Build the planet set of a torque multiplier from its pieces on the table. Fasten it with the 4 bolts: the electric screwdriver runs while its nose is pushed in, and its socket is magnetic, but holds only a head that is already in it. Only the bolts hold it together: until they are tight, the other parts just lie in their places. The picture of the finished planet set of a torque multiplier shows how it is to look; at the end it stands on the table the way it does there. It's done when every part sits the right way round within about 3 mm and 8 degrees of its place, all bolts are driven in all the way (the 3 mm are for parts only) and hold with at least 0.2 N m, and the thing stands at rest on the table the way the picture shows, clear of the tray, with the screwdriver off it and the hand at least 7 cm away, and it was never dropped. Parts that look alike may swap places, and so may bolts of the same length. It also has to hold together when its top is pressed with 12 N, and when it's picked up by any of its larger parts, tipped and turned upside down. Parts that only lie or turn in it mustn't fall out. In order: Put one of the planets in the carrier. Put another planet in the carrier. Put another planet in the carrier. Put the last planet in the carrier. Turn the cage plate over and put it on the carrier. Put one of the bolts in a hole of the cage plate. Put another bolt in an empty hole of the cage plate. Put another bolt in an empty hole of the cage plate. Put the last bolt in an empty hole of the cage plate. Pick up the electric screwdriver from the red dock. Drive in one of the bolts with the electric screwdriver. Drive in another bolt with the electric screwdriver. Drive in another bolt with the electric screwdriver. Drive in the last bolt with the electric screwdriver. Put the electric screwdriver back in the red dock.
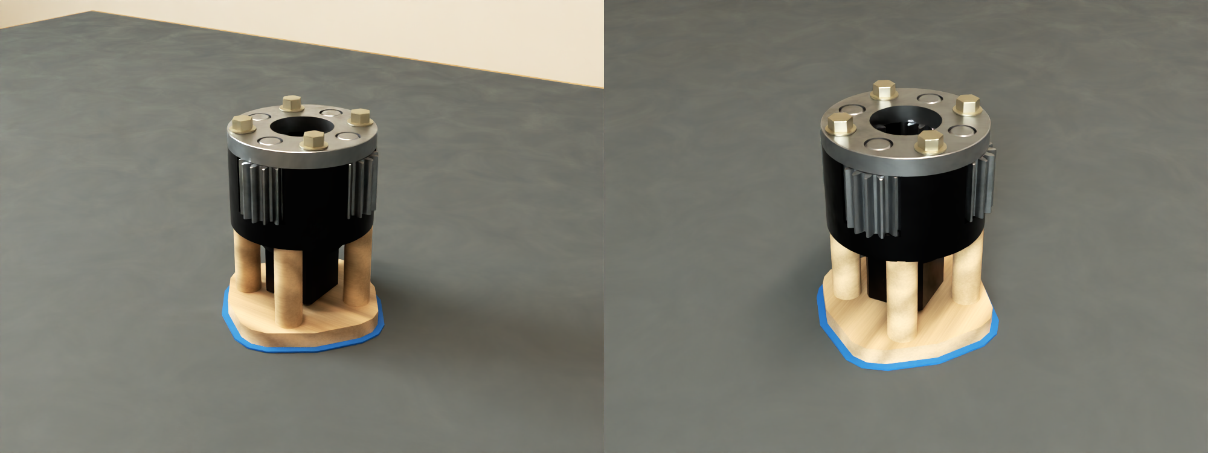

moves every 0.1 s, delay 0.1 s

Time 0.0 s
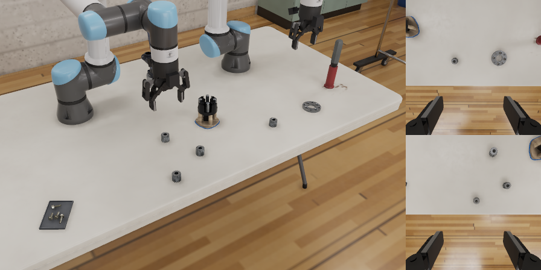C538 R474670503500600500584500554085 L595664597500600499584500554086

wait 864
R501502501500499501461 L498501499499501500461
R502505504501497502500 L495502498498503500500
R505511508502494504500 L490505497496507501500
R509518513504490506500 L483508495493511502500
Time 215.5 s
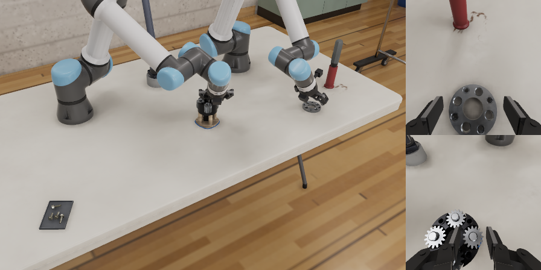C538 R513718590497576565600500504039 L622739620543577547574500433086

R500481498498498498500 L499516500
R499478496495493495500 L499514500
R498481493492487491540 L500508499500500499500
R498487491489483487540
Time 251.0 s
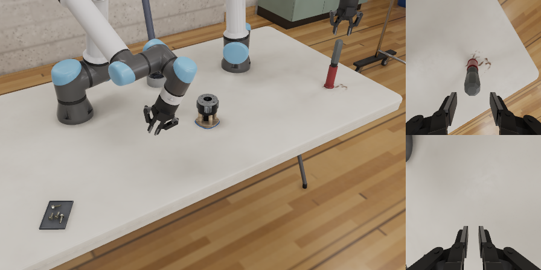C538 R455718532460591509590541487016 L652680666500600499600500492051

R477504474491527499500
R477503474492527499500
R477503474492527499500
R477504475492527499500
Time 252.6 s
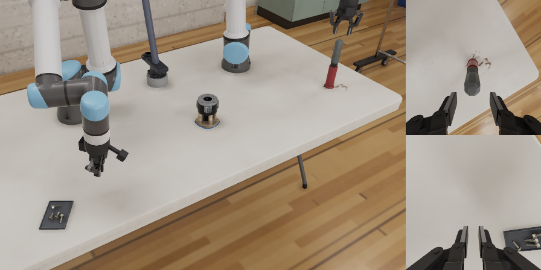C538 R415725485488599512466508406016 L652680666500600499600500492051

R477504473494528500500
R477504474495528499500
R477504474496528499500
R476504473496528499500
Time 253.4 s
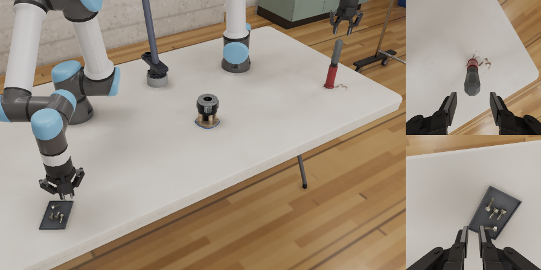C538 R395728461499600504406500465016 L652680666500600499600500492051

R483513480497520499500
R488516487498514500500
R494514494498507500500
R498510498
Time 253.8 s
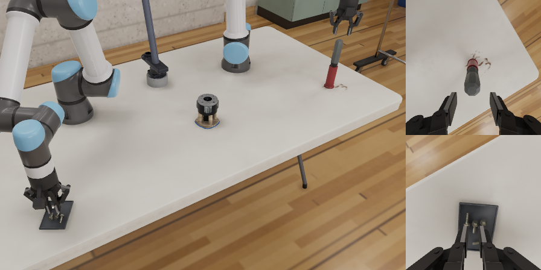C538 R388734453500600501400500492016 L652680666500600499600500492051

R500505500
hold
hold
hold
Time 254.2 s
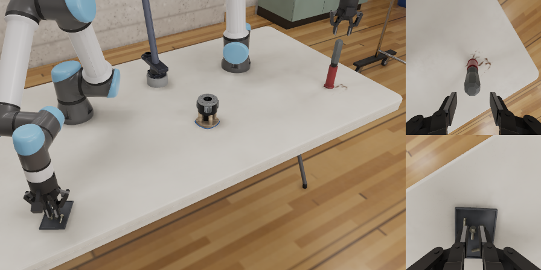C538 R388736453500600500400500492016 L652680666500600500600500492051

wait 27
R500501500
R500503500
R500505500
R500505500
R500506500
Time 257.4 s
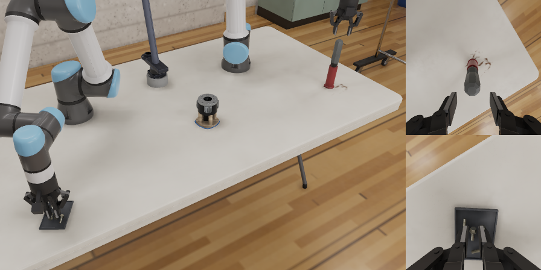C538 R388737453500600500400500492016 L652680666500600500600500492051

R500506500
R500506500
R500505500
R500506500
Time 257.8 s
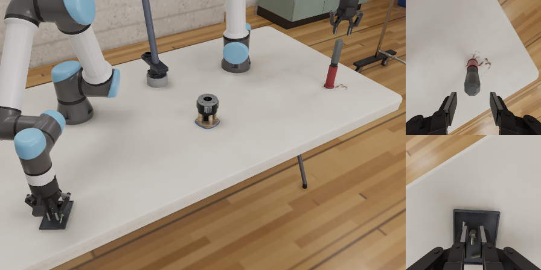C538 R388739453500600500400500492016 L652680666500600500600500492051

R500500500
hold
R500497500
hold
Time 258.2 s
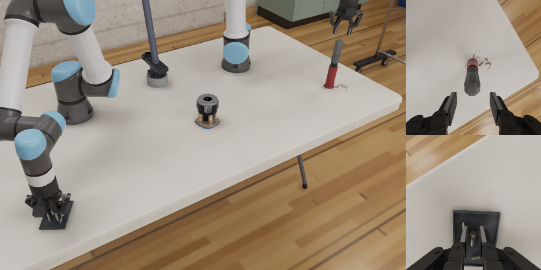C538 R388740453500600500400500492016 L652680666500600500600500492051

hold
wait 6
R500500500500500500484
hold
hold
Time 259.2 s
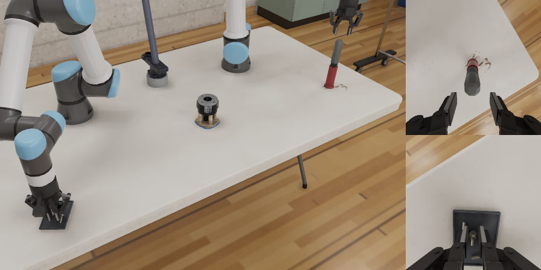C538 R388740453500600500400500492000 L652680666500600500600500492051

hold
hold
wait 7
R500500500500500500517
hold
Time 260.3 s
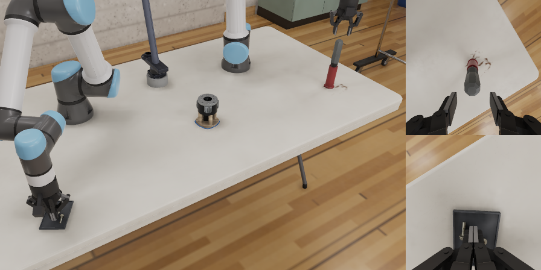C538 R388740453500600500400500492000 L652680666500600500600500492051

hold
hold
hold
R500497500
R500493500
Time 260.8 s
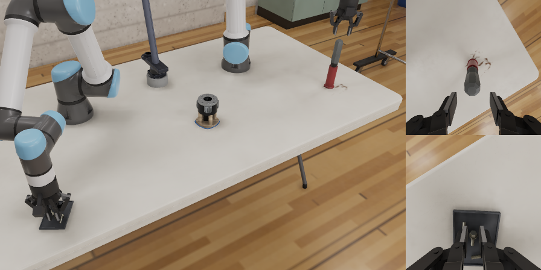C538 R388739453500600500400500492017 L652680666500600500600500492051

R500490500
R500489500
R500492499
R500497500
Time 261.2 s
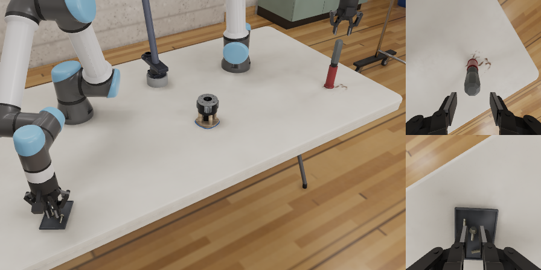C538 R388735453500600500400500492017 L652680666500600500600500492051

hold
hold
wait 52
R500502500
R500505500
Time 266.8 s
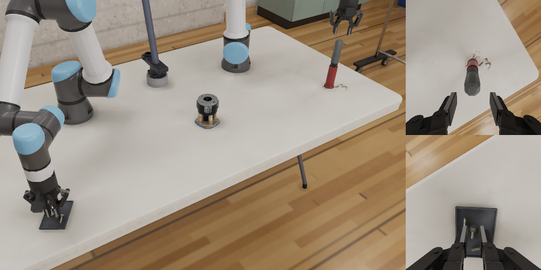C538 R388735453500600500400500492017 L652680666500600500600500492051

R500506500
R500506500
R500506500
R500505500
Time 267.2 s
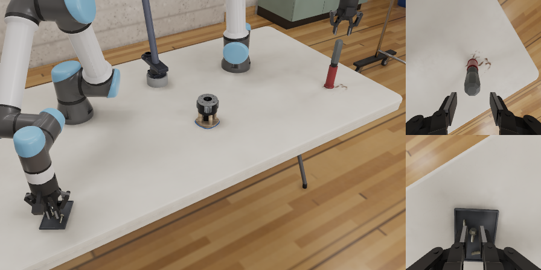C538 R388738453500600500400500492017 L652680666500600500600500492051

R500505500
R500506500
R500506500
R500505500
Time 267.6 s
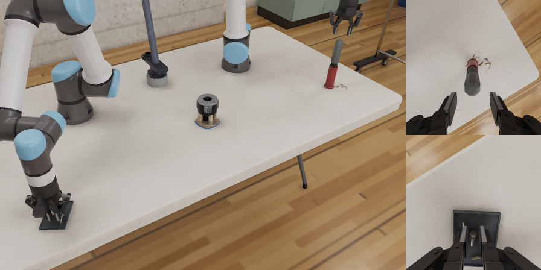C538 R388740453500600500400500492017 L652680666500600500600500492051

R500506500
R500500500
hold
hold
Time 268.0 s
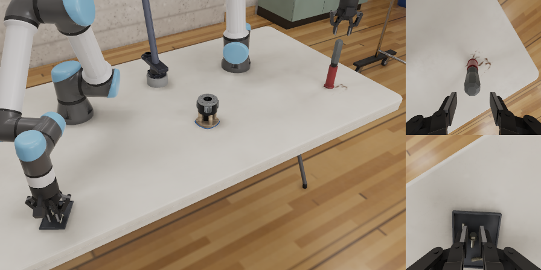C538 R388741453501600500400501492017 L652680666500600500600500492051

hold
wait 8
R500500500500500500483
hold
hold
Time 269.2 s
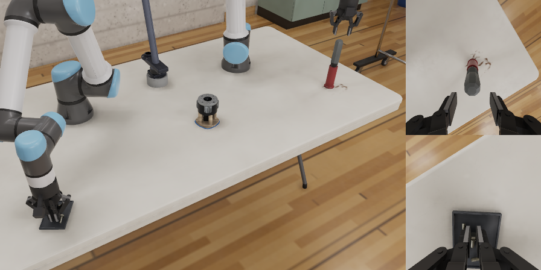C538 R388740453500600500400500492000 L652680666500600499600500492051

hold
hold
R500500500
hold
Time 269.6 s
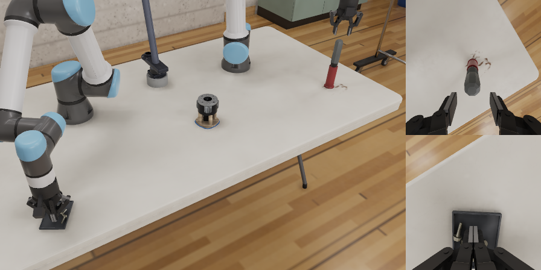C538 R388741453500600500400500492000 L652680666500600500600500492051

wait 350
R500498500
R500494500
R500491500503499501500
R500490500508497501500
R499491499514495502517
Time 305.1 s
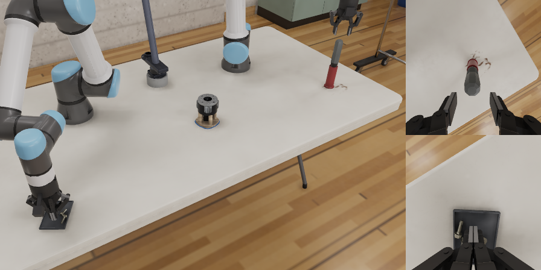C538 R388738453500600503400500491000 L652680666500600500600500492051

R498495500519494504500
R498498500523492505500
R499499500525491505500
R499498500525492505500
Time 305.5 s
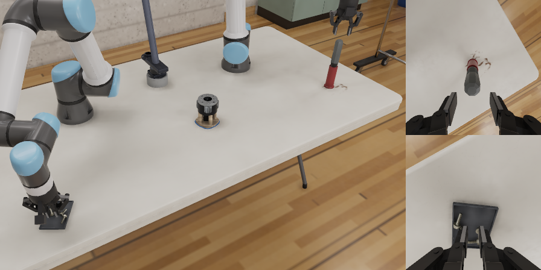C538 R388736453492595531402498480017 L652680666500600500600500492051

R499499500524492505500
R498499499522492504500
R498500500519494504500
R499500500514496503500
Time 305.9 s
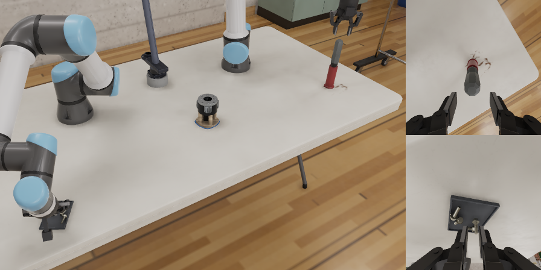C538 R387735453481581555405499469017 L652680666500600500600500492051

R499500500510497502500
R499500499506498501500
hold
R500500500
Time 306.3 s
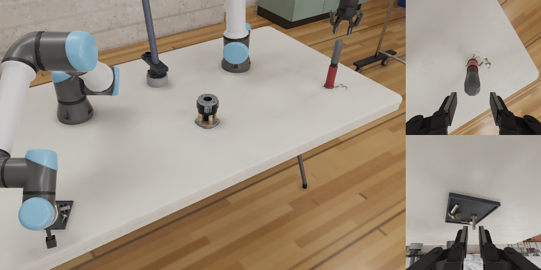C538 R387735453475571566407500465017 L652680666500600500600500492051

hold
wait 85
R500501500
R499503503
R498506505
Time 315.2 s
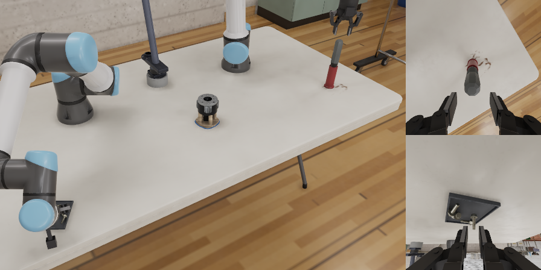C538 R386735453475571566406500465017 L652680666500600500600500492051

R497508507
R497509508
R497508507
R498506506
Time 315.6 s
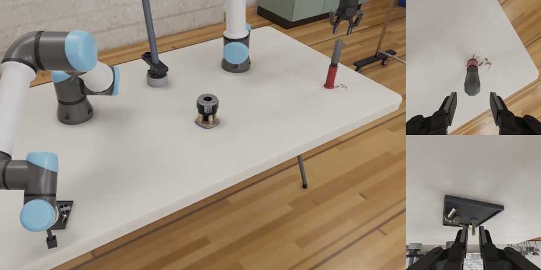C538 R385739456475571566406501465017 L652680666500600499600500492051

R499503503
hold
hold
R500500500500500501483
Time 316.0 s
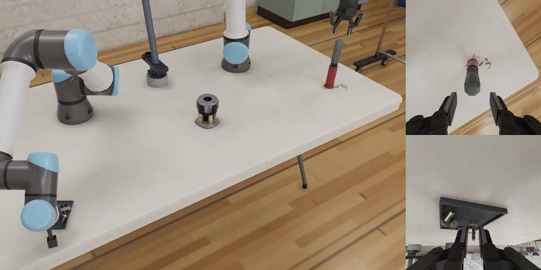C538 R385740457475571566406500465017 L652680666500600500600500492051

hold
hold
hold
hold
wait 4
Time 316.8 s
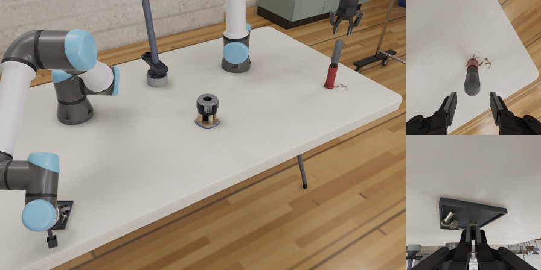C538 R385740457475571566406500465004 L652680666500600500600500492051

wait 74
R500498500
R500494500499500499500
R500491500496500498500
R500492501490500496500
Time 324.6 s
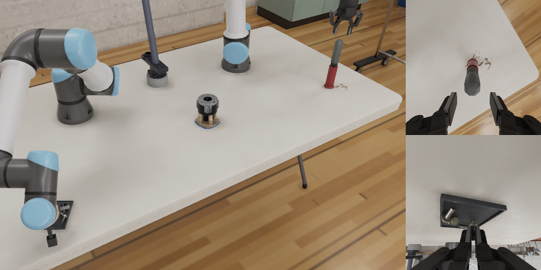C538 R385738457476573564406500465004 L652680666500600500600500492051

R500495502485500495500
R499495502480500493500
R499495502477500492500
R499496502475500492500
